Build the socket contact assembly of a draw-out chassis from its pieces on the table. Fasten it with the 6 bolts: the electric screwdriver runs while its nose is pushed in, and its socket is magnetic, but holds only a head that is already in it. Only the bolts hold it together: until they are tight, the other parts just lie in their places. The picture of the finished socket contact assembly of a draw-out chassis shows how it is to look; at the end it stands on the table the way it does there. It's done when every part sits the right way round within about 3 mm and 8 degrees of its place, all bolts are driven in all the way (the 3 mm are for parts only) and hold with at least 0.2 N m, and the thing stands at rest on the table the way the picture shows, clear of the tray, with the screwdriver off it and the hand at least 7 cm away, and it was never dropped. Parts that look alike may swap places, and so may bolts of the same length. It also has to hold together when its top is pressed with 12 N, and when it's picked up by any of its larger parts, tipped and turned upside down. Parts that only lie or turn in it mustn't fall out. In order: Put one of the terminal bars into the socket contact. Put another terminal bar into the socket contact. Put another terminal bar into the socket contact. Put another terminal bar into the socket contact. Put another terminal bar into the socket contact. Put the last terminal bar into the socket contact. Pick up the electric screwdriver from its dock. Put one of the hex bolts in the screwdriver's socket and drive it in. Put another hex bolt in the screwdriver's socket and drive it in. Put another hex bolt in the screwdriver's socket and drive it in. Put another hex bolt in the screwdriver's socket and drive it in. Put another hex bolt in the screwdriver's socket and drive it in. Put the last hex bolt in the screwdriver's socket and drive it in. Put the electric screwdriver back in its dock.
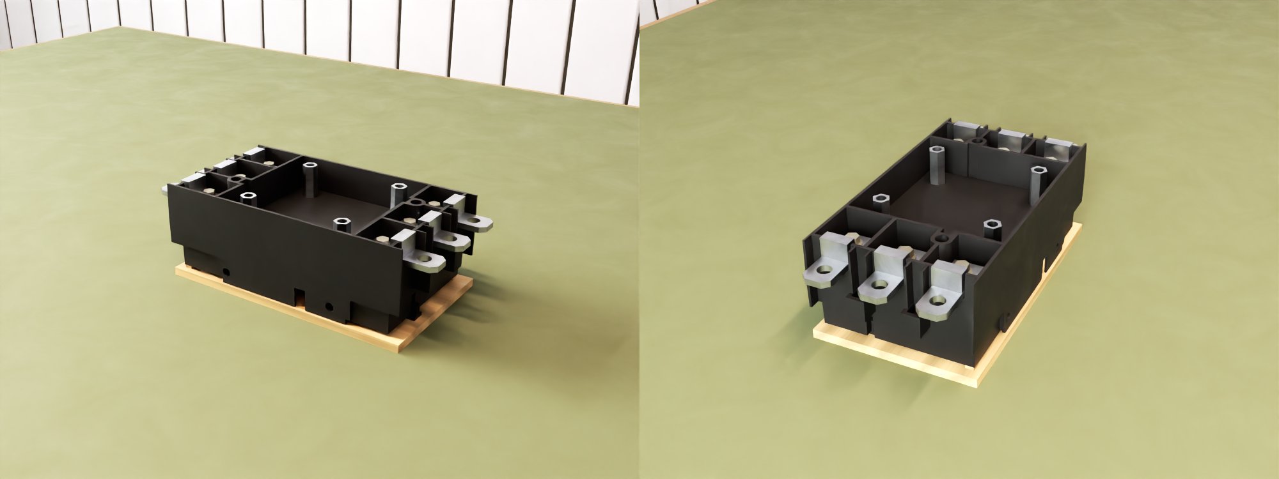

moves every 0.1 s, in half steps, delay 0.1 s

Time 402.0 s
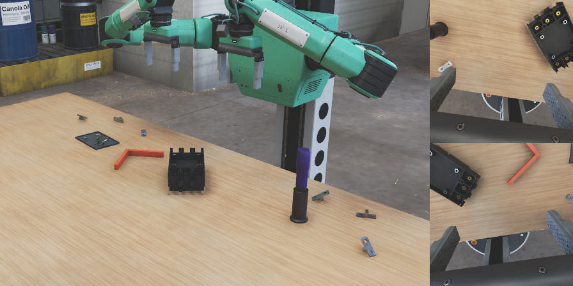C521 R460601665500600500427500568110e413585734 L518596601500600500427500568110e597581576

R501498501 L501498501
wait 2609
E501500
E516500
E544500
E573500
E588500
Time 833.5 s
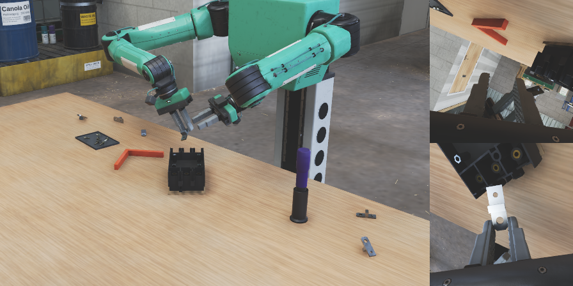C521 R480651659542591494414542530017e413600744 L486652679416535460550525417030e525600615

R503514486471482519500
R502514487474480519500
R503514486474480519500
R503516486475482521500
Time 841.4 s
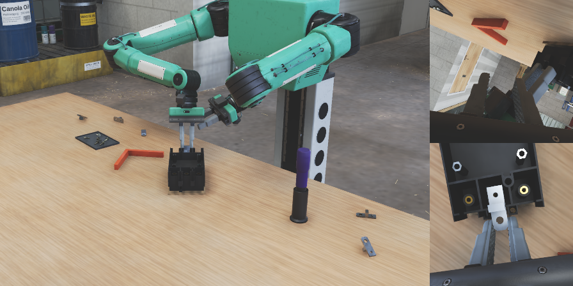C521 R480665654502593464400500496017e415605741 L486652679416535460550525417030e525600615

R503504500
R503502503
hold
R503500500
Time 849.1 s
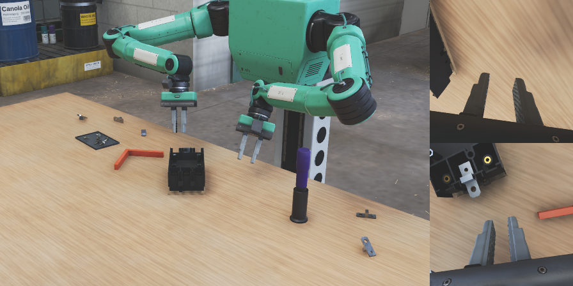C521 R472655669501594467402508519017e412599756 L527664630475586455596526494030e588599579

R458498560509536489500 L556504452520466498500
R458498557507536490500 L558502453520466498500
R459500558507538490500 L560502453520464498500e600470504
R460502557507538490500 L562500455517464498500
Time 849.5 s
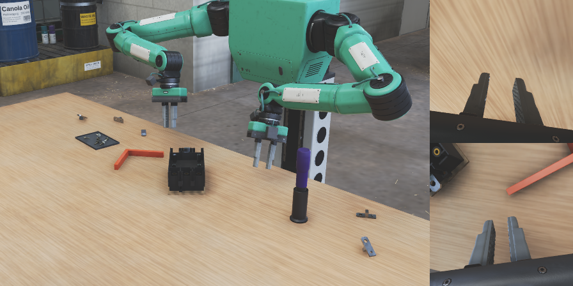C521 R463655681501596471412514545017e412597773 L539665620487592464595522523030e610595577

R456504558507538490500 L563498453516464499500
R456506558507536490500 L565498452517464500500
R459504556506536492500 L566500453517464500500
R461502554506538492500 L566500451517464500500
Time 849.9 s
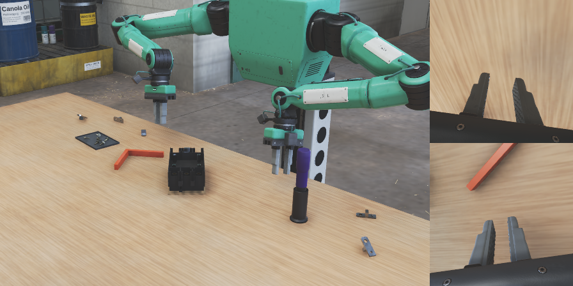C521 R454656693501597476429517568017e415593788 L552665610495596474585517549030e631589581

R462500559507538493500 L566500448517464500500
R460502560507538493500 L569500448514464500500
R462504559507536493500 L570502449514464500500
R462508559507536493500 L572504448513464502500
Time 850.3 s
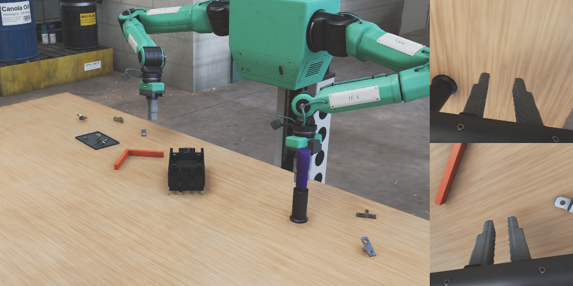C521 R446657705501598481451517586017e419589802 L566666599500599485569511571030e651584589

R465510556506538494500 L572504445513464502500
R463508557506538494500 L576502444510462502500
R460506560507538496500 L578498445510462502500
R459506561507538496500 L575500445508462503500
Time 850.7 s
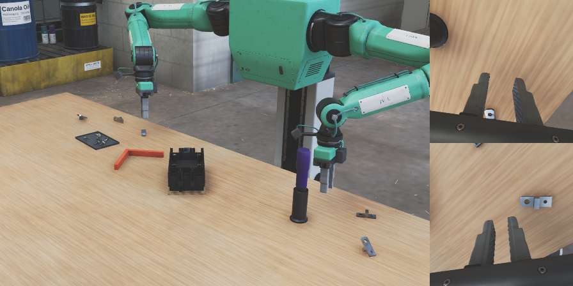C521 R438659717500599485477515596017e425584813 L581667587502600494547505588030e665579599

R460510560507538496500 L572504448508462503500
R462512559507538496500 L565514455506468503500
R460510560507538496500 L556524460503478503500
R462508559506538497500 L537530475500488500500
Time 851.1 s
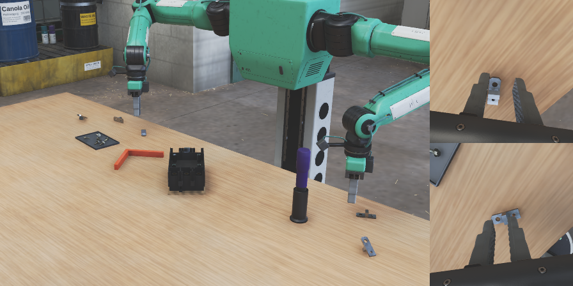C521 R429661729500600490505510599017e431579822 L596669576500600500524500597030e674576607

R465510559506538497500 L520530492500494500500
R466514557507538499500 L506520503
R463516557507538499500 L503508503
R462516556507538499500
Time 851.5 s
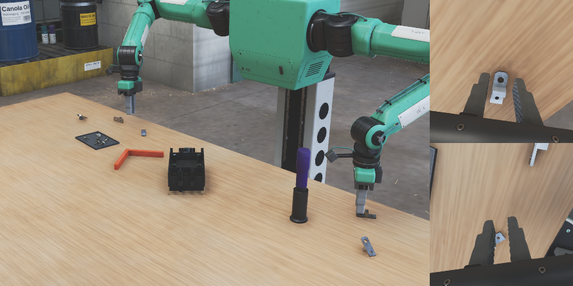C521 R421664741500600495532505594017e436575828 L600674574500600500520500598030e675576608

R465516550507538499500e514498514
R465520550506534500500
R465526550503526500500
R475526538503516500500
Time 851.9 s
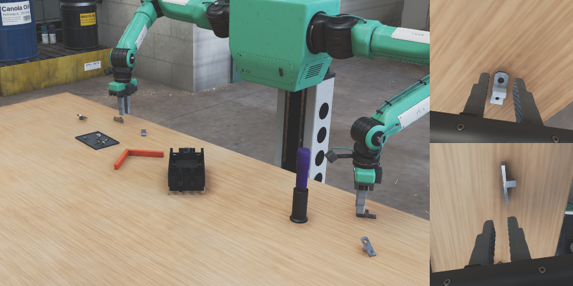C521 R414668751500600499555501583017e439573832 L599674574500600500520500598030e675577608

R488528522
R498518507
hold
hold
